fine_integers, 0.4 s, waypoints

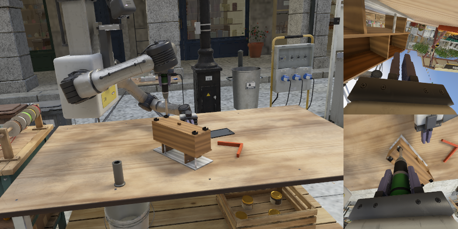R 353 89 345, 0 1 -100, 98 21 0, 33. L 474 115 99, 23 -96 -18, 97 24 0, 9. Base. Camera 564 -1317 629, -13 94 -30, 99 11 -6
35260,8863,34456,-19714,-24400,-57,3317,47373,11478,9877,11451,14571,-9563,927,0,0,0

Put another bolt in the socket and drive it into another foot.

35200,8911,34137,-19723,-24400,-40,50,47386,11485,9887,11452,14570,-9562,963,3,-19,1
